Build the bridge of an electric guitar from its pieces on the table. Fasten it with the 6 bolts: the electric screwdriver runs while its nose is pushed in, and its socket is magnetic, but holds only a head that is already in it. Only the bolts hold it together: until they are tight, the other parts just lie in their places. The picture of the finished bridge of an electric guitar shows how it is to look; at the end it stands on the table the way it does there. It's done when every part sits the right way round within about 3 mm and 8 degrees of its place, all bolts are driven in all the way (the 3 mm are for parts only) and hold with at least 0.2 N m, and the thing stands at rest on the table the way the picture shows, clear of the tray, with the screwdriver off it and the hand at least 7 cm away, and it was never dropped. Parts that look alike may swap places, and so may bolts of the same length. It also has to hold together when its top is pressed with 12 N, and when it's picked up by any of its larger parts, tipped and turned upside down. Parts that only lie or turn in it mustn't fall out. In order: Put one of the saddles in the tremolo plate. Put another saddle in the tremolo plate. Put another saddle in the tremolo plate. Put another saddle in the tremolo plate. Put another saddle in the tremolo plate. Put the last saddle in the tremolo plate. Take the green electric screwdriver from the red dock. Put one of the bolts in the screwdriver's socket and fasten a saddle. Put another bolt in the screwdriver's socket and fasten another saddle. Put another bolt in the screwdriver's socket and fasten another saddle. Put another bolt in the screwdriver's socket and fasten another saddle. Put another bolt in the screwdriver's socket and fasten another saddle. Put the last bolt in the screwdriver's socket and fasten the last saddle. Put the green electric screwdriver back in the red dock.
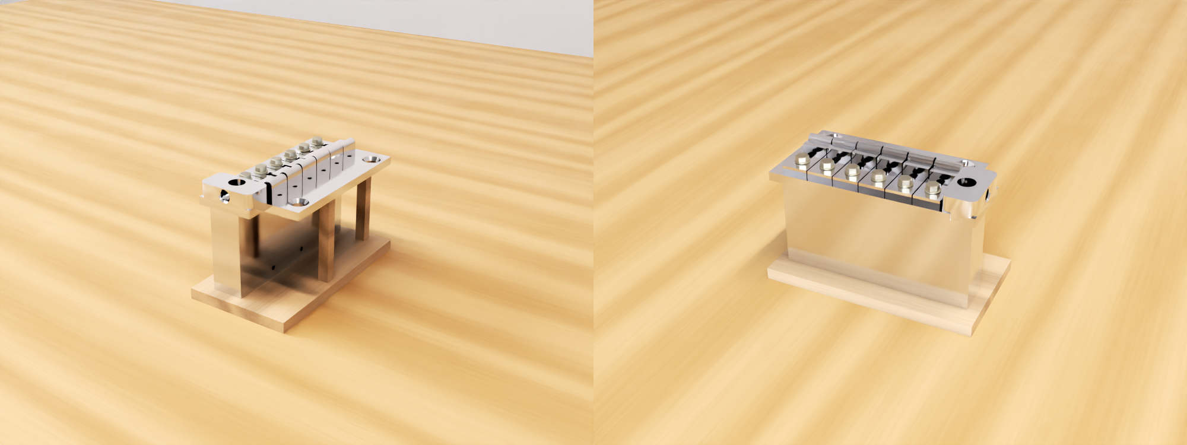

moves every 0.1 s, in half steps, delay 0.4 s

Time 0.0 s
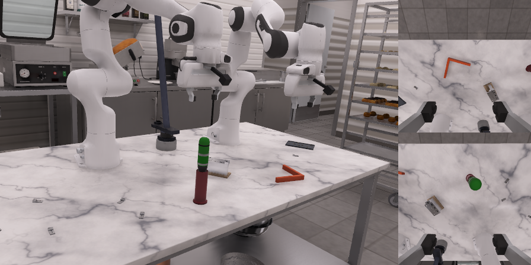C514 R507543524500600500423500437080e411461589 L598549558500600500423500436080e558467667

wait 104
R500500500500500500462 L500500500500500500462
R496508495500498500500 L502506509500502500500
R490518488500494500500 L505514519500504500500
R479534476500488500500 L513526537500508500500
R469548463500482500500 L518538555500514500500
R460564453500478500500 L522548573500518500500
R455574447500474500500 L524556582500520500500
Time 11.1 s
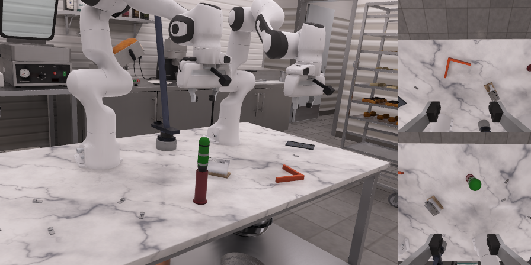C514 R506545523500600500424500435049e411461588 L599551559500600500422500438054e558467668

R451580445500474500500 L525560586500520500500
R449580443499474498500 L529560588500518500500
R448578442499474498500 L531558586500520500500
R450576440499472498500 L529558588500520500500
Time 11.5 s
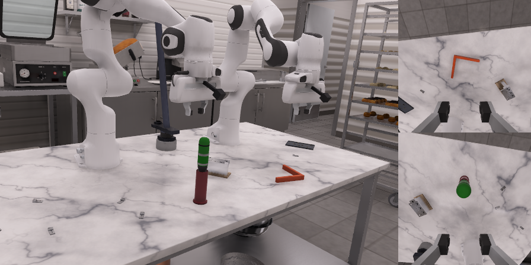C514 R499556515500600501434500425042e412461585 L602559571500600500416500446042e557465673

R449576443498472501500 L526558590500520500500
R449576443498474501500 L525560592502520499500
R451580445499474498500 L525558589502520499500
R452582446499474498500 L525556586500520500500
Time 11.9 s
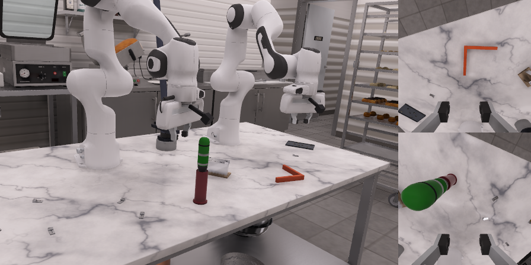C514 R489573503500600501450501413042e416461576 L609572590500600500408500460042e556463679

R454586452497476500500 L527556585500518500500
R457586452497478500500 L525560586500518500500
R464582457499480498500 L527562587500520500500
R472572464500484500500 L528562589502520499500
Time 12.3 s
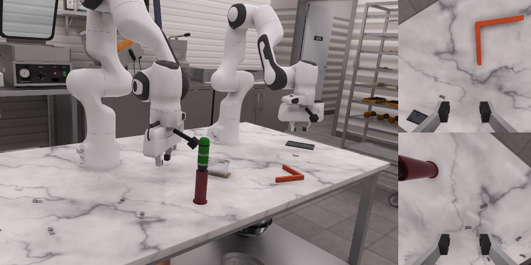C514 R478590491500600501470501405042e422464564 L614584609500600500403500475042e557462683

R482560476500490500500 L527562585502520499500
R491550486499494498500 L526562580500518500500
R498536494 L522558573500516500500
R500522497 L519550563502514499500
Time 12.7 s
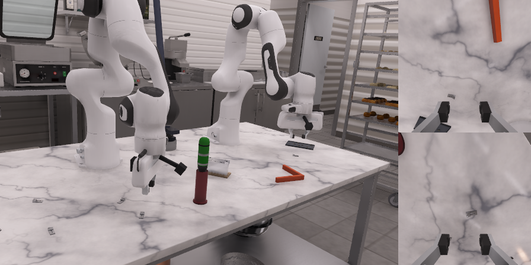C514 R469608481500600501486501401042e427471548 L620597628500600499400500490042e561463683

L514542548502512499500
R500502500 L513536537500508500500
L508528522500504500500
L503520510
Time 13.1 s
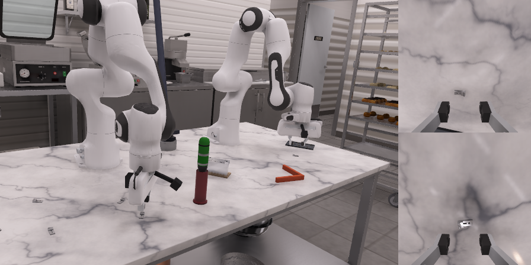C514 R468617478500600501490501401042e430477539 L625610644500600499400500504042e569466679

hold
hold
hold
hold
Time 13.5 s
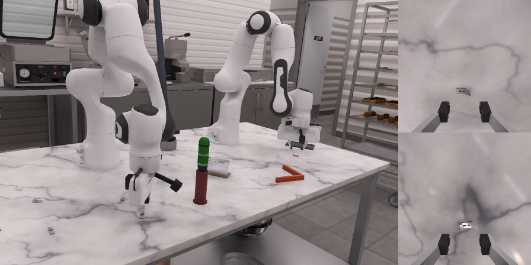C514 R468618478500600500490500401042e430478538 L627617651500600500401500510042e577469676

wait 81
L500502500
L500508500
L500516500
L500524500
L503528500
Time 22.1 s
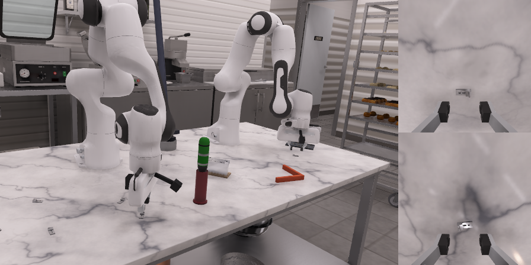C514 R468618478500600500490500401042e430478538 L627618651500600500400500510042e578470675

L501526502
L502518499
hold
L500504500
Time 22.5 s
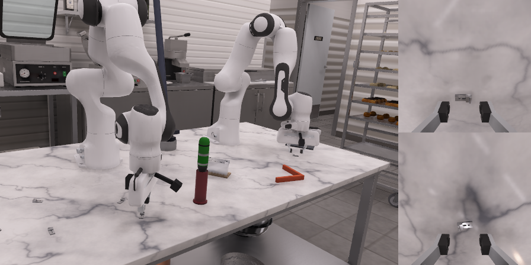C514 R468618478500600500490500401042e430478538 L627621651500600500400500510042e581472673

hold
L500502500
L500502500
hold
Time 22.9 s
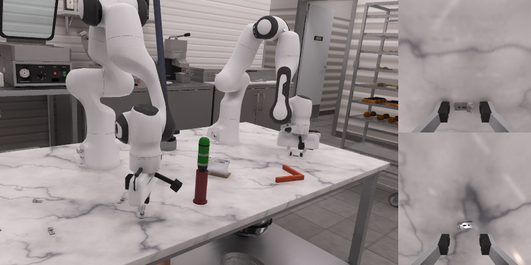C514 R468618478500600500490500401042e430478538 L627625651500600500400500510042e585475672

L500502500
L502502499
hold
hold
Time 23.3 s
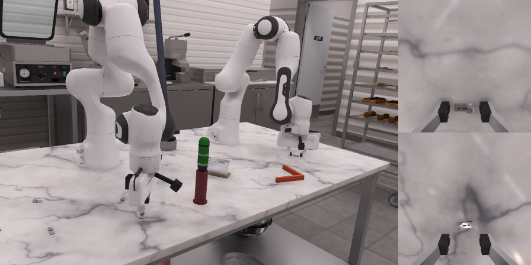C514 R468618478500600500490500401042e430478538 L627625651500600500400500510042e585475671

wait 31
L500500500500500500460
L500500500500500500460
L500500500500500500460
L500500500500500500472
hold
